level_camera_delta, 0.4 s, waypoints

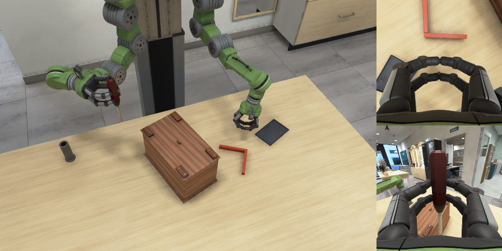R -263 793 822, 90 -7 -42, -42 3 -91, 23, tips 19 -20 145, 18 19 145, -18 19 145, -18 -20 145. L 259 1128 950, -16 98 -15, -97 -13 20, 0, tips 18 7 130, 18 -6 129, -18 -7 130, -18 7 130. Base. Camera 1988, 0 76 65, 100 0 0

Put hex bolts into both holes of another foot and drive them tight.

R500499500500500500485t500522490i499466482m499466482r499534482 L355419469481514504500t500499499i500501499m500502499r500498499
